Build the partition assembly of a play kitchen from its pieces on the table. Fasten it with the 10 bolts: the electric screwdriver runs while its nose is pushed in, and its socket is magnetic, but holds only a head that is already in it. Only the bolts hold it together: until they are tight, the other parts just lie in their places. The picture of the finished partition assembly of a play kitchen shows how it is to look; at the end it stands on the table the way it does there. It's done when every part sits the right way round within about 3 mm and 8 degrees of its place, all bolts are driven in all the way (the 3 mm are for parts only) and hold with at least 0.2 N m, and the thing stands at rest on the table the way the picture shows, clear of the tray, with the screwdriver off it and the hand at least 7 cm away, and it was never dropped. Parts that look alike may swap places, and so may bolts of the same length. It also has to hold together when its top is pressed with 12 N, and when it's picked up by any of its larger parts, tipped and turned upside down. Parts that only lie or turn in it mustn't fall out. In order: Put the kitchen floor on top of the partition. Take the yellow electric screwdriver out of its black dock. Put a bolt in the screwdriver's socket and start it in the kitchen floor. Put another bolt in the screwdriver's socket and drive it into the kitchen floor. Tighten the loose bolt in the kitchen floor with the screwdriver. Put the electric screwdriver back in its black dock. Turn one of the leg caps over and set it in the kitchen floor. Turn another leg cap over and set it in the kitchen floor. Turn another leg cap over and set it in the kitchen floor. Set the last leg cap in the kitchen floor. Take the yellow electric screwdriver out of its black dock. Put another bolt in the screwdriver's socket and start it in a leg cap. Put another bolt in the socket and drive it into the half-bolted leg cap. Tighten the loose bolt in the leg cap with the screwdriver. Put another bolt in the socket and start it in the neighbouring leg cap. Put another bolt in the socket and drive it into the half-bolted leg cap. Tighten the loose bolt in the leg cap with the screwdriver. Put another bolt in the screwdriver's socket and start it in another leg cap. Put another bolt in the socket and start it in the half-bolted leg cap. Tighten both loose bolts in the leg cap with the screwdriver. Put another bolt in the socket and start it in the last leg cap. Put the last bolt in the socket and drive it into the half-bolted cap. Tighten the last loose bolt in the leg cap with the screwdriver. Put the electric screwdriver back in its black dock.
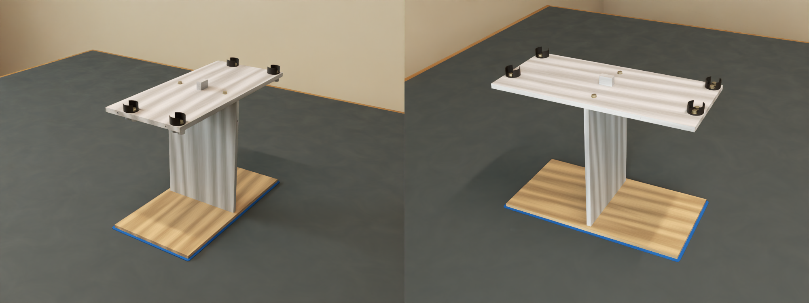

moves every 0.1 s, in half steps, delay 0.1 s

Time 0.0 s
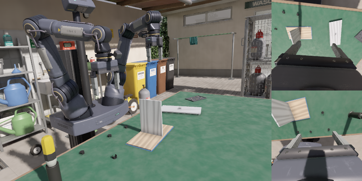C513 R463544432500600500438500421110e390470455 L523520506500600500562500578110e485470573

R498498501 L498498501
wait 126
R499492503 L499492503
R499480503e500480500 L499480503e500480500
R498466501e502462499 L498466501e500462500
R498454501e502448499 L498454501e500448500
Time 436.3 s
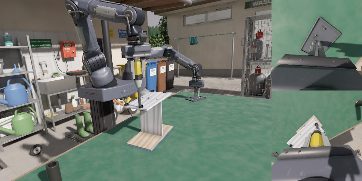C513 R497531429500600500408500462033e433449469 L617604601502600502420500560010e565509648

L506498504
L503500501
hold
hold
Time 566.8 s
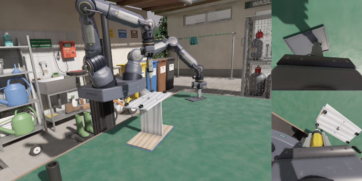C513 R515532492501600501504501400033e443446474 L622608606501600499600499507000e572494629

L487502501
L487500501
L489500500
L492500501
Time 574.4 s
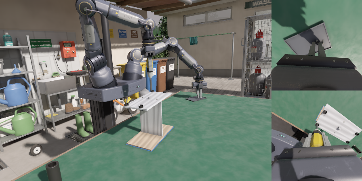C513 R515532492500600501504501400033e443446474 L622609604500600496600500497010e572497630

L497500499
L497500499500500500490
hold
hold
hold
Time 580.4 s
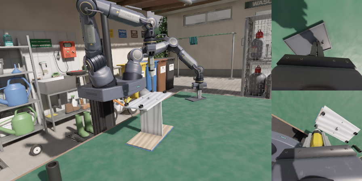C513 R517530491501600500501500400033e444446473 L622610603500600496600500497002e572497630

R496514502
R496512502
R496510500
hold
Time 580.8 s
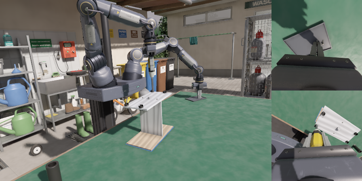C513 R517531491501600500501500400033e444446473 L622610603500600496600500497002e572497630

hold
hold
hold
hold
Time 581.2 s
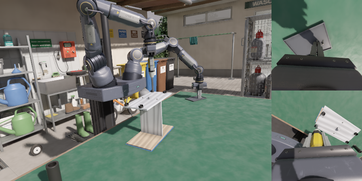C513 R517531491501600500501500400033e444446473 L622610603500600496600500497002e572497630

hold
hold
hold
hold
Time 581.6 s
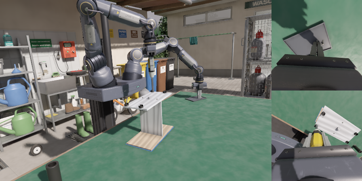C513 R517531491501600500501500400033e444446473 L622610603500600496600500497002e572497630

hold
hold
hold
hold
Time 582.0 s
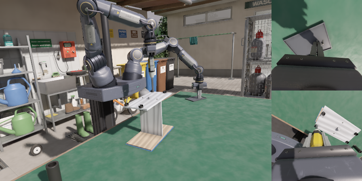C513 R517531491501600500501500400033e445447473 L622610603500600496600500497002e572497630

L498498501
L498486501
L496472500500502500500
L486456486497508499500
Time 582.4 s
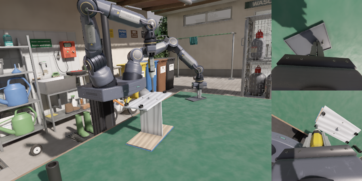C513 R517532491501600500501500400033e445447473 L622608604500600496600500497002e571495631

L473448472492518501500
L460450456486536502500
L453456442478554500500
L452464440473564498500
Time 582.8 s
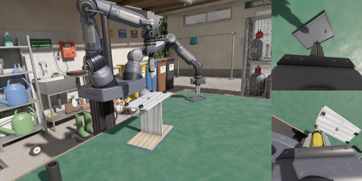C513 R517532491501600500501500400033e444447473 L615598595498599487596499473002e568488634

L454468441471568497500
L456472445469568493500e483524548
L453472443468570489500
L452472446466566486500
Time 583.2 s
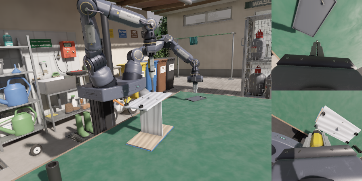C513 R517532491501600500501500400033e444446473 L606592583491595469571484431002e564491644

L451474444465564484500
L451476444464564480500
L450474440462564476500
L453474442463560472500
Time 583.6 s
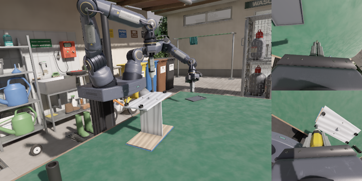C513 R517532491501600500501500400033e445446473 L596587571485586451530457415002e560499652

L452472440462558470500
L453472442461558468500
L455472443460554466500
L454472441459552463500
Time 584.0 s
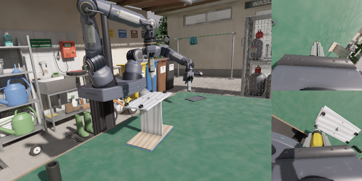C513 R517532491501600500501500400033e445446473 L587581559480574436483433428002e558510657

L454472441457550459500
L455472443457546457500
L455472443456544455500
L456472445457540453500
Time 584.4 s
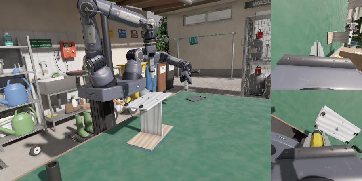C513 R517532491501600500501500400033e445446473 L578576546476559423441428464002e555527659

L454472445457538453500
L453472443456536451500
L456472445456532449500
L455470443452530446500
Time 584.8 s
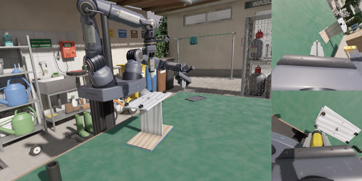C513 R517532491501600500501500400033e445446473 L569570535473542413414449503002e552544656

L458468444454526445500
L454464441457520448500
L452460435459516452500
L457456437471510466500e514526460
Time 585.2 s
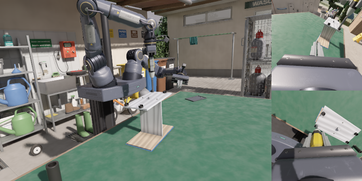C513 R517532491501600500501500400033e445446473 L560563522471524407404490527002e548560648

L465458445484506481500e537488468
L475466459
L487474473497500497500
L495484487
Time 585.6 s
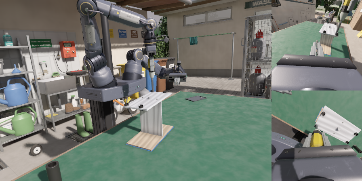C513 R517532491501600500501500400033e444447473 L555556513470519407405501530002e555557643

hold
hold
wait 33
R496502502
R496492502
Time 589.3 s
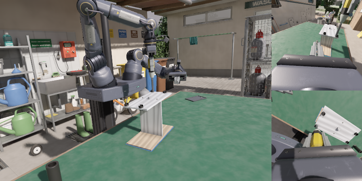C513 R517532491501600500501500400033e444447473 L555555512470519406405501530002e556557642

R498478501
R503460503
R515444511 L496498502
R539442523
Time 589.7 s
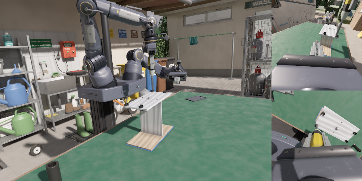C513 R518526491500600500501500400033e444446475 L555555512470519406405501530002e556557642

R561446533498498501500
R574452539
R581458545500498500500
R583470546e591526513
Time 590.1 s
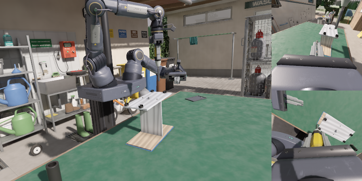C513 R531515498499600500502500400033e459448476 L555555512471519406405501530002e556557642

R583480546500498500500
R578492544500496500500
R570504539
R547518524
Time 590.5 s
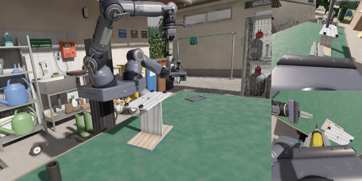C513 R549512508498600500504500400033e477454482 L555555512471519406405501530002e555557642

R524526512
R508526503
R497520499
R495510498
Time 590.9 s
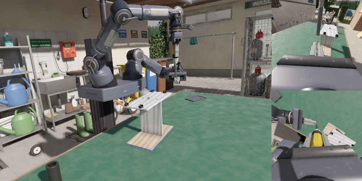C513 R554518510499600500504500400033e481457483 L555555512470519406405501530002e555557642

hold
hold
hold
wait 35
R499498503
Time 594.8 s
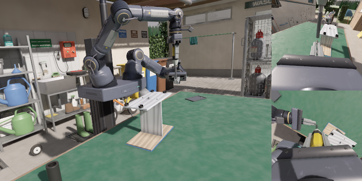C513 R554519510499600500504500400033e481457483 L555555512470519406405501530002e555557642

R500500506
R501502508
R499502509
R499502507
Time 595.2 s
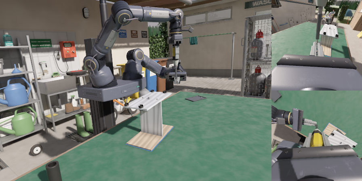C513 R555520512499600500504500400033e482457483 L555555512470519406405501530002e555557642

hold
R496500502
R496500502
R496500502
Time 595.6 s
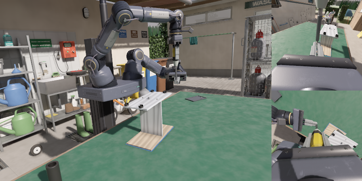C513 R555521512499600500504500400033e482457483 L555555512470519406405501530002e555557642

hold
hold
L497496499
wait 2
R497500499
hold
R497500499500506500500
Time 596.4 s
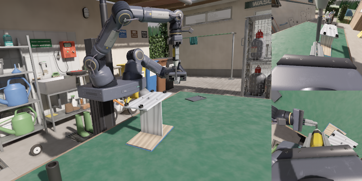C513 R555521512499600500504500400033e482458484 L555555512471519406405501530002e556556642

R496498502499524498500
R498498501499542498500e499500503
R499498498500556500500
R498500494502562499500
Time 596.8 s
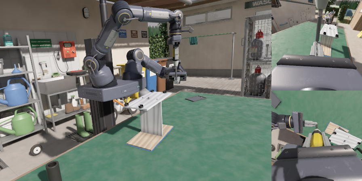C513 R555521512499600499483499401033e482457485 L555555512471519406405501530002e556556642

R496500495501566497500
R492500497499566498500
R493498499498562501500
R494498500498556501500
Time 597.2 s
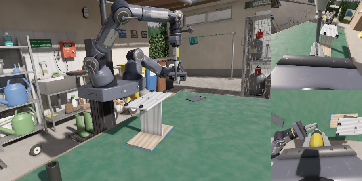C513 R555521512500600501440500420033e481454487 L555555512470519406405501530001e556556642

R496498502498544501500
R498498501500526500500
R498498501500500500500
R497500499500474500500
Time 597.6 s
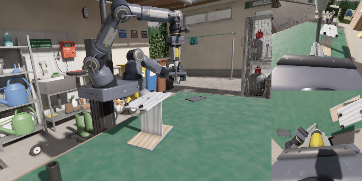C513 R555521512500600500421500438033e481453488 L555555512470519406405501530001e556556642

R497500499500446500500e508514484
R497498499500424500500
R497498499500420500500
R496498502500438500500
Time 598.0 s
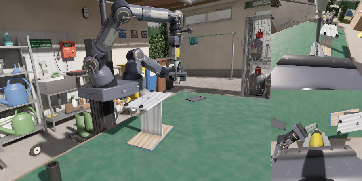C513 R555521512500600500453500411033e482456485 L555555512471519406405501530001e556556642

R496498502500482500500
R497498499500510500500
R497498499500486500500
R497498499500448500500
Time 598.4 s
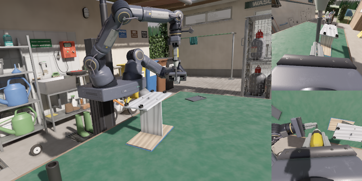C513 R555521512499600500467500406033e482456485 L555555512471519406405501530002e556556642

R496498502499428498500e506516483
R496498502500426500500
R496498502500434500500
R497498499502452499500
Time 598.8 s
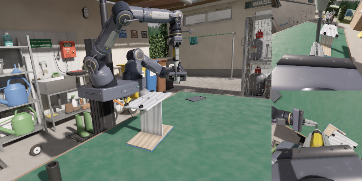C513 R555521512499600499516500401033e483459482 L555555512471519406405501530002e555556642

R496498500502492499500
R497498499500528500500
R496498502500538500500
R498498501500530500500
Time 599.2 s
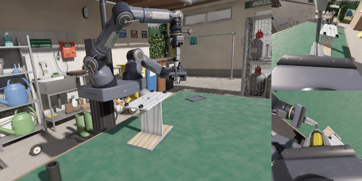C513 R555521512499600500518500402033e483458482 L555555512471519406405501530001e555556642

hold
hold
hold
hold
hold
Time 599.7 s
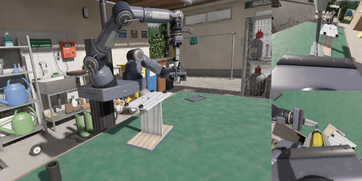C513 R555521512499600500508500400033e483458483 L555555512471519406405501530002e555556642

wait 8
L496498500500500500514
L496498500500500500508
hold
hold
R496498500499502498500
R496496500
R496494500 L499500503
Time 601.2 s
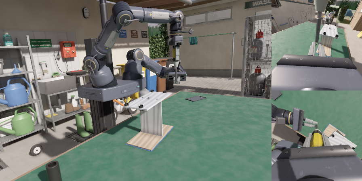C513 R555522512499600500507500400033e483458483 L555555512470519406405501530010e556556642

R497482499 L503504514
R495470498 L508508529
R487462488 L518512549504500500505
R475460471 L531518565512500502500
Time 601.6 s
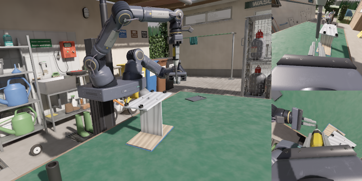C513 R555518512499600500508500400033e481456483 L556556516470519406405500530010e552557646

R460468445e456488471 L548526580523498504500
R447480427500502500500 L557532587532496504500
R437490413502504499500 L563534591542494507497
R436500412 L559534588546492507500
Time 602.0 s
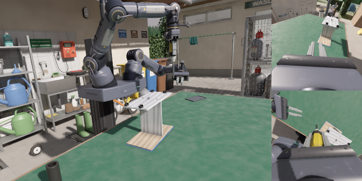C513 R546513500500600500506500400033e469453476 L567562534472535411404492527015e550546657

R440514416500502500500 L561536587550490506500
R447526429 L567538590550488506507
R462534453500502500500e465504478 L569536591549486504500
R477538475 L568536589548486502500
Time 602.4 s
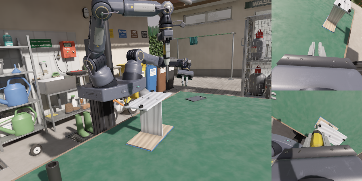C513 R535517483500600500505500400033e457452471 L581570552476563426403480515012e552527661

R490534491 L568534587546484503500
R496524500 L569534584546482501500
R496512502 L570536586547482498500
R496502500 L568538587546482496500
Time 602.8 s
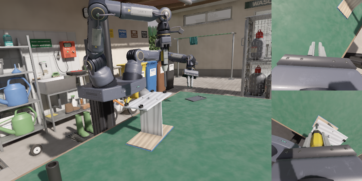C513 R534524482500600500505500400033e456453469 L596578571482584448403476495012e556514659

L566538588546480496500
L567538590547478494500e524472469
L568540589546478492500
L569542584544478491500
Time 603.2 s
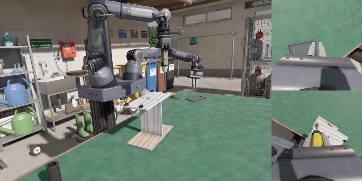C513 R533524482500600500505500400033e456453469 L610586589490597476405484474012e561507653

L567546581539480491500
L561548570531484492500
L544550551521490494500
L523546530509496496500
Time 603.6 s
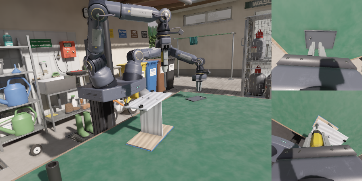C513 R533524482500600500505500400033e456453469 L624596606496600501409497459012e566510646

L507538512503500497500
L502528504
L499514498
hold
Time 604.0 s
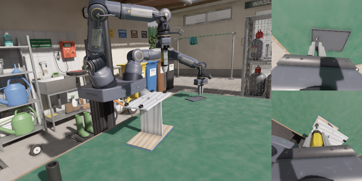C513 R533524482500600500505500400033e456453469 L627604608498600503409499458012e567513645

hold
hold
hold
hold
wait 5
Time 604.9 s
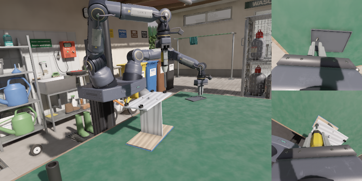C513 R533524482500600500505500400033e456453469 L627604608498600503409499458012e567513645

hold
hold
hold
hold
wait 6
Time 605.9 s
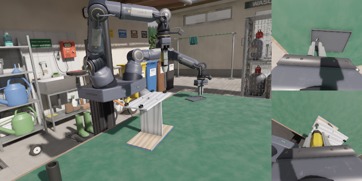C513 R533524482500600500505500400033e456453469 L627604608498600503409499458012e567513645

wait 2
R496498500
R493504499
R489510500
R488514498
R490512497
